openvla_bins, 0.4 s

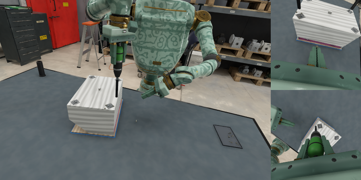R -65 -114 570, -10 85 51, -70 30 -65, 34. L 43 29 741, -83 46 31, 4 -50 86, 2. Base. Camera 574, 10 -86 -51

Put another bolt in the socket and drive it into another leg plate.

185 109 156 122 170 154 58 128 128 128 128 128 128 0 128 128 128
